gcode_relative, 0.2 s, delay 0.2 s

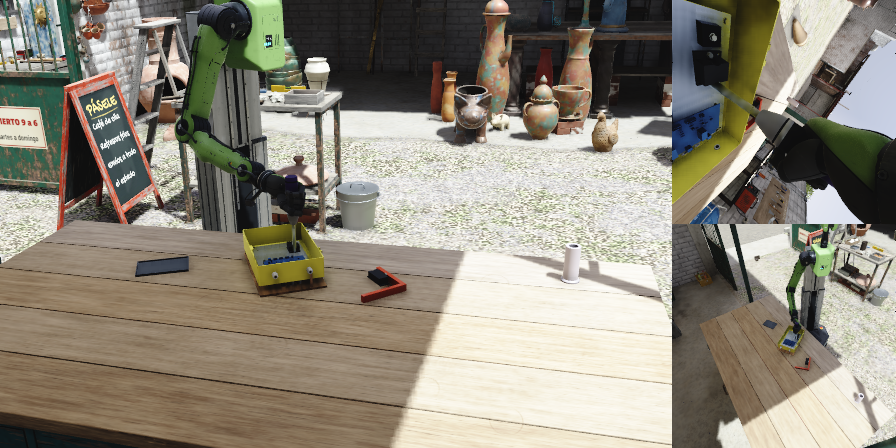R 540 -369 948, 77 -63 -13, 61 78 -16, 0, tips 36 65 102, 20 36 71, 6 35 70, -9 31 66. Base. Camera 1752 -1646 1590, -60 71 -37, 77 63 -3

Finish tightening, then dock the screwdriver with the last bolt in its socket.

G91 G1 X-0.1 Y0.6 Z1.0 A0.0 B0.0 C0.3 S0.0
